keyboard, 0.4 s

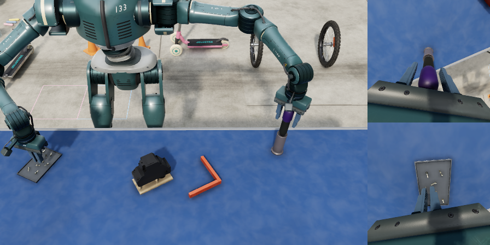R -558 984 765, 0 100 0, -96 0 27, 8. L 366 855 837, 0 100 1, -76 0 65, 56. Base. Camera 1035, -1 72 69, 100 1 0

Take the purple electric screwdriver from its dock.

L> a1 f13
